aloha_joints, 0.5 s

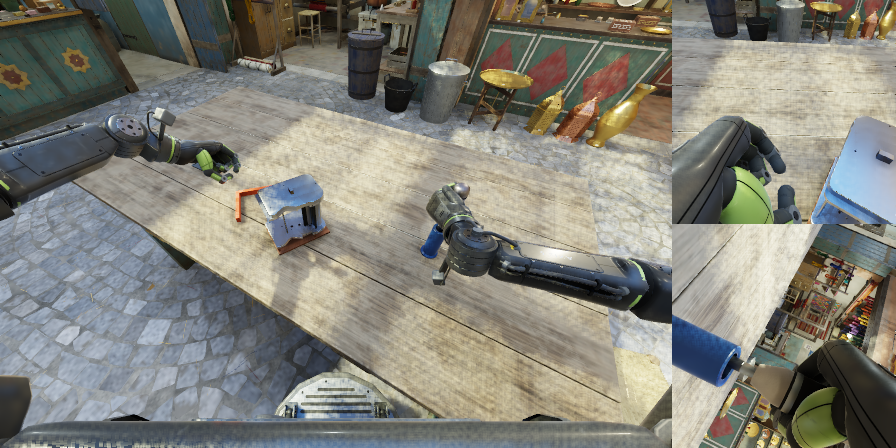R joints 62 61 -86 127 -8 -79 15, 512 -297 165, 59 -73 -34, 77 64 -4, 0, tips 15 41 122, 19 50 124, 4 48 122, -12 48 122, -28 49 108. L joints 95 55 -106 72 135 -45 -2, 590 260 191, -17 -58 -79, -98 21 5, 4, tips 17 -33 107, 18 -61 108, 7 -43 74, -10 -40 66, -21 -39 60. Torso joints 381. Base. Head 0 50. Camera 100 0 586, 64 0 -77, 0 -100 0
[1.660, 0.958, -1.844, 1.255, 2.365, -0.790, -0.035, 0.05, 0.017, -0.033, 0.107, 0.018, -0.061, 0.108, 0.007, -0.043, 0.074, -0.010, -0.040, 0.066, -0.021, -0.039, 0.060, 1.085, 1.056, -1.509, 2.224, -0.136, -1.371, 0.269, 0.00, 0.015, 0.041, 0.122, 0.019, 0.050, 0.124, 0.004, 0.048, 0.122, -0.012, 0.048, 0.122, -0.028, 0.049, 0.108, 0.381, 0.000, 0.000, 0.000, 0.001, 0.872]

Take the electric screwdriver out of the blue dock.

[1.660, 0.959, -1.844, 1.255, 2.365, -0.790, -0.035, 0.05, 0.017, -0.033, 0.107, 0.018, -0.061, 0.108, 0.007, -0.043, 0.074, -0.010, -0.040, 0.066, -0.021, -0.039, 0.060, 1.214, 1.078, -1.396, 2.308, 0.079, -1.439, 0.138, 0.00, 0.018, 0.065, 0.111, 0.020, 0.034, 0.117, 0.005, 0.046, 0.121, -0.012, 0.048, 0.122, -0.027, 0.047, 0.108, 0.382, 0.000, 0.000, 0.000, 0.001, 0.872]
